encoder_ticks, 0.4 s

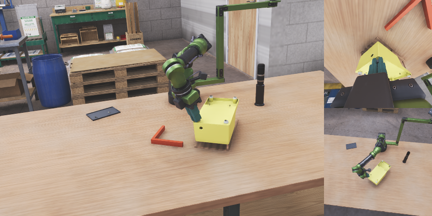R joints -5 64 -60 53 14 134 -20, 506 -97 131, -15 37 -91, -93 -37 0, 6. Camera 1510 -410 604, -91 17 -38, 21 97 -7
1991,2771,1365,2654,2202,3571,1825,6

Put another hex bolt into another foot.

1991,2771,1365,2654,2202,3571,1825,21
